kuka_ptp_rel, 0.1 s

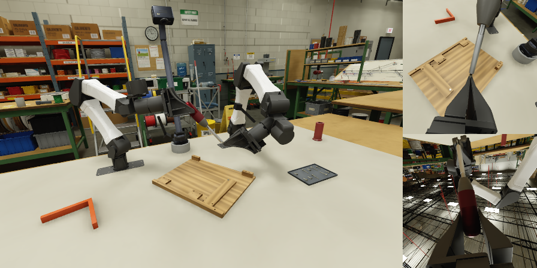R joints 43 -36 149 -30 67 -2, 269 -14 1023, 39 91 12, -91 40 -8, 35. L joints 10 20 101 73 38 67, 328 93 899, -28 -75 -60, -91 40 -8, 1. Camera 891 -222 1161, -88 34 -33, 38 93 -5

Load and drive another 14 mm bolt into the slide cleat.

R: PTP_REL {A1 0.00, A2 0.00, A3 0.18, A4 -0.32, A5 0.00, A6 -0.04}
R: GRIP(24.9)
L: PTP_REL {A1 0.11, A2 -0.11, A3 0.00, A4 -0.06, A5 -0.01, A6 0.34}
L: GRIP(0.0)
